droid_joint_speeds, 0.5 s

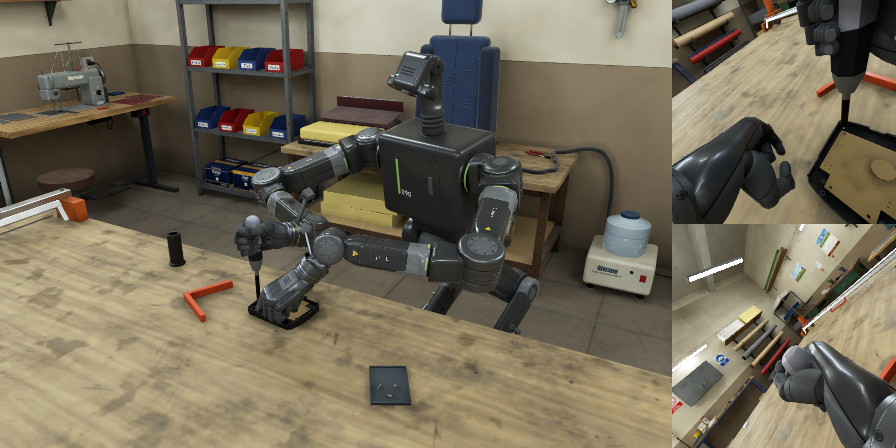R joints 81 28 -89 105 154 82 -2, 645 -50 224, 84 54 6, 52 -84 17, 0, tips 36 65 102, 20 37 70, 5 35 70, -9 30 67, -21 29 66. L joints 83 28 -76 85 64 -57 42, 614 29 56, -9 -25 -96, -94 34 0, 2, tips 17 -34 106, 18 -60 108, 6 -43 74, -10 -40 66, -22 -39 59. Torso joints 184. Base. Camera 1239 922 734, -62 -69 -39, -74 67 -2

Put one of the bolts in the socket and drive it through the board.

[-0.05, 0.00, -0.01, -0.03, -0.06, -0.01, 0.04, 1.00, 0.000, 0.000, 0.000, 0.000, 0.000, 0.000, 0.000, 0.000, 0.000, 0.000, 0.000, 0.000, 0.000, 0.000, 0.000, 0.00, 0.00, 0.00, 0.00, 0.00, 0.00, 0.00, 0.97, 0.000, 0.000, 0.000, 0.000, 0.000, 0.000, 0.000, 0.000, 0.000, 0.000, 0.000, 0.000, 0.000, 0.000, 0.000, 0.000, 0.000, 0.000, 0.000]
